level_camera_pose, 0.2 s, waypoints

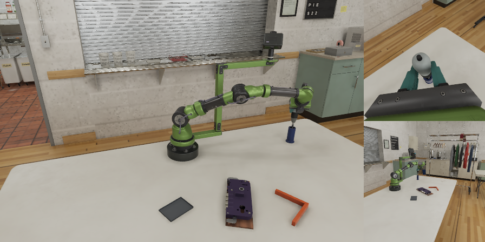R 612 527 1315, 17 66 73, 97 0 -22, 34. Camera 725, -1 40 91, 100 2 0
R653632579517566573597500478034

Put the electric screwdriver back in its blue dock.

R653636579517566573597500478026
